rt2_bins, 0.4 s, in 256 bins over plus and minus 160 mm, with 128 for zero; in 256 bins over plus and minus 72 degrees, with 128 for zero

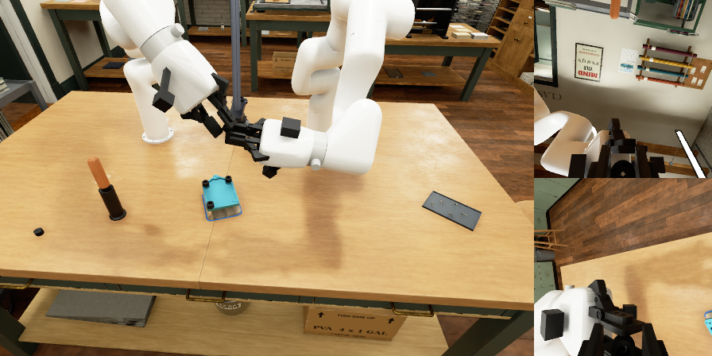R 579 63 1138, 23 60 -77, -13 -76 -63, 32. L 572 100 1102, 0 -99 17, 99 -3 -17, 20. Camera 1093 190 1427, -76 -4 -64, -7 100 1

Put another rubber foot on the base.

0 127 128 128 128 128 128 255 128 128 128 128 128 128 254
